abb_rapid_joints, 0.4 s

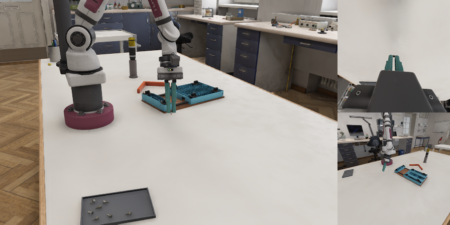R joints 19 26 134 -54 31 -59, 245 -169 826, -9 -31 -94, 96 -27 0, 6. Camera -106 -1009 1186, 35 86 -38, 93 -38 0
MoveAbsJ [19.0,25.6,134.0,-54.5,31.3,-58.5], vmax, fine, tool0;
g_MoveTo 6.0;

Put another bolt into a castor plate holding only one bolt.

MoveAbsJ [9.5,25.2,129.9,-21.2,28.1,-98.1], vmax, fine, tool0;
g_MoveTo 3.4;
